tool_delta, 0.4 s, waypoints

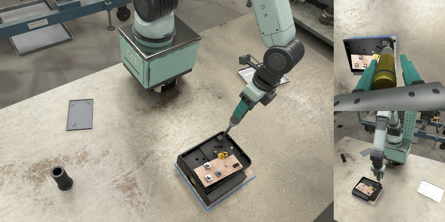R 286 596 471, -10 99 3, 75 6 65, 47. Camera 829, 6 80 60, 100 -8 0

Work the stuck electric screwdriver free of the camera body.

R504502500502498473499
